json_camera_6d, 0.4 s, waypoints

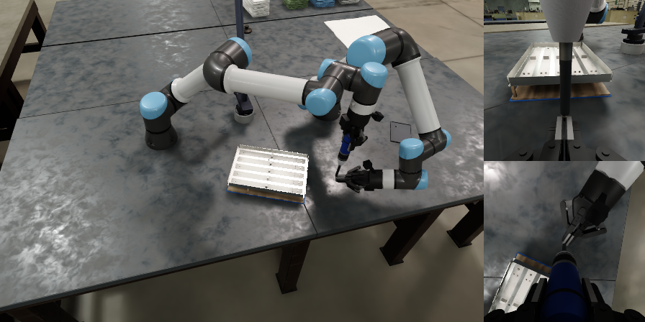R 381 -70 1154, -2 67 74, 27 71 -64, 38. L 402 71 1297, -92 1 40, 27 -71 65, 2. Camera 1076, 0 -67 -74
{"right": {"position": [0.381, -0.070, 1.154], "rotation": [0.962, -0.186, 0.201, 0.273, 0.715, -0.644], "gripper": 0.038}, "left": {"position": [0.402, 0.071, 1.297], "rotation": [-0.288, -0.701, -0.653, 0.273, -0.713, 0.645], "gripper": 0.002}}

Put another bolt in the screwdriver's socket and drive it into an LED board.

{"right": {"position": [0.380, -0.070, 1.154], "rotation": [0.790, -0.439, 0.427, 0.612, 0.588, -0.528], "gripper": 0.000}, "left": {"position": [0.402, 0.071, 1.297], "rotation": [-0.286, -0.701, -0.654, 0.273, -0.713, 0.645], "gripper": 0.000}}
